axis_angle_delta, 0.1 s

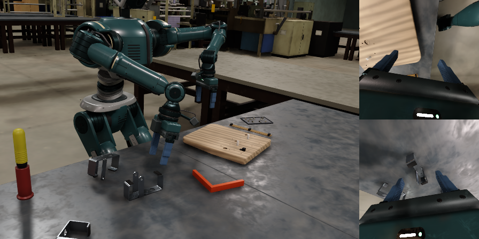R 499 -393 887, -9 -25 -96, 83 -55 7, 82. L 364 172 913, 0 -1 -100, -88 47 0, 104. Base. Camera 1056 -1209 1353, -48 81 -33, 85 53 5

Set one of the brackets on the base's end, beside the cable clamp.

right position: -2.4 -3.3 -1.1; rotation: -0.20 0.36 0.91 12.4
left position: 0.0 0.0 0.0
base: 0.0 0.0 0.0
